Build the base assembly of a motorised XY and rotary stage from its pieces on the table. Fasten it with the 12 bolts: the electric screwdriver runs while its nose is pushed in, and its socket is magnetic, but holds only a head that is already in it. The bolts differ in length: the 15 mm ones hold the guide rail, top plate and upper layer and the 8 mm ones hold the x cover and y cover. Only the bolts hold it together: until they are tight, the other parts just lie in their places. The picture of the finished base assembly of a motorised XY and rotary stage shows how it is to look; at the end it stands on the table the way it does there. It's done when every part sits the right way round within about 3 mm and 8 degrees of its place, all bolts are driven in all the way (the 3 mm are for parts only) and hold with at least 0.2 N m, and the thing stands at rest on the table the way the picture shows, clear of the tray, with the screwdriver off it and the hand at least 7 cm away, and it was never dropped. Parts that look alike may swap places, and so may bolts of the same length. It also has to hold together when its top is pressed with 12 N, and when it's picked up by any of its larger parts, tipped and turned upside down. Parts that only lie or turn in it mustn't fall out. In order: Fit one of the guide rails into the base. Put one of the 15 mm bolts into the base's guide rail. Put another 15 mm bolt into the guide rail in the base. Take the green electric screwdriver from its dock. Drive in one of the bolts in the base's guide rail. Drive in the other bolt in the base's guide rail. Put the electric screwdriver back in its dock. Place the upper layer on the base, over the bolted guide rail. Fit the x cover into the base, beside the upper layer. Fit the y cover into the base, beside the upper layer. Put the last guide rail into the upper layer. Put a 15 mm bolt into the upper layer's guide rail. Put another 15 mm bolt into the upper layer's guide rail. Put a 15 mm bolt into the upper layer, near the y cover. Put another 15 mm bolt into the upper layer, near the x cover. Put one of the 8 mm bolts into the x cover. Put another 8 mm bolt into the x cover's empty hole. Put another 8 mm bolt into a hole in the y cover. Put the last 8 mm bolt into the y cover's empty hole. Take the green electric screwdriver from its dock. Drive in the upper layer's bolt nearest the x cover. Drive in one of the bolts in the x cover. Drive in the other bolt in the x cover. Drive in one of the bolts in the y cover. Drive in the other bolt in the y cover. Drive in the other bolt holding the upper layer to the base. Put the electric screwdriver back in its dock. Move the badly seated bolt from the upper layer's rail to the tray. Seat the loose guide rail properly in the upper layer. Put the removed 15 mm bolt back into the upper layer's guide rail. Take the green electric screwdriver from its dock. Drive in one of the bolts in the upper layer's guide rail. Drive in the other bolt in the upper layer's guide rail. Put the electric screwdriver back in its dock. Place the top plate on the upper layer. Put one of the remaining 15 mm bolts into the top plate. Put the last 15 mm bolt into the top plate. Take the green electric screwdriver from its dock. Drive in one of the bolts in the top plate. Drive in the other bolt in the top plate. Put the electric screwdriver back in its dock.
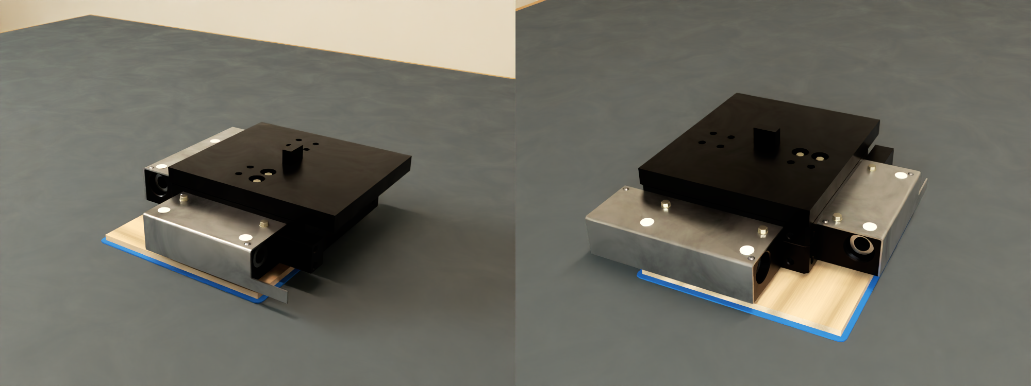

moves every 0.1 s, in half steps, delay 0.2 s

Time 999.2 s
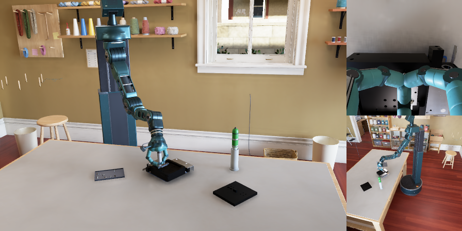C518 R477683616498600498478501598000t500492636i506504636m492505636e441625692

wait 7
R500504500
R498508499
R498508499
hold
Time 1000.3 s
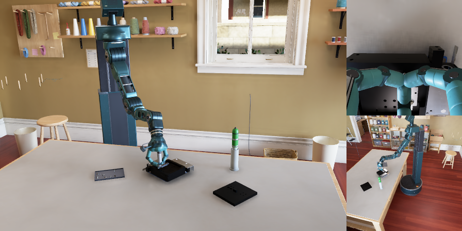C518 R477684616498600498478501598000t500492636i506504636m492505636e441625692

R500502500
Rm500499499
hold
hold
